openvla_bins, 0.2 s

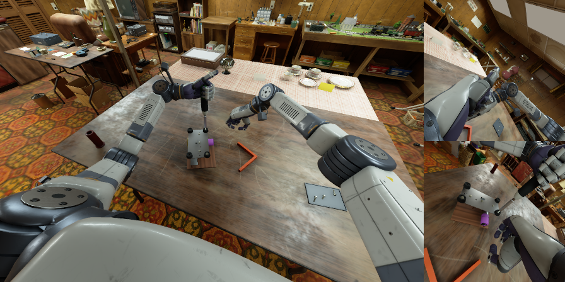R 118 -56 704, 0 65 76, -95 -23 20, 7, tips 17 32 106, 18 63 108, 7 44 74, -10 40 66, -21 39 59. L 20 -183 565, 80 48 -37, -61 63 -48, 0, tips 65 -95 79, 22 -35 62, 5 -31 63, -11 -29 62, -28 -40 72. Base. Head 22 49. Camera 653, 0 -65 -76

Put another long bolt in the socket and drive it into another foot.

128 128 128 128 128 128 18 128 128 128 128 128 128 128 128 128 128 128 128 128 128 128 128 128 130 128 128 128 0 128 128 128 128 128 128 128 128 128 128 128 128 128 128 128 128 128 128 128 128
